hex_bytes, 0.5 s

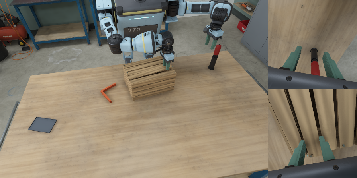R 185 751 908, 6 100 2, -31 0 95, 33. L 481 665 1012, 0 100 0, -30 0 95, 52. Base. Camera 931, -3 73 69, 100 4 0

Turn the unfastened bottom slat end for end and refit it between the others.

8097FF837800800800C93800800800800800800870800800800
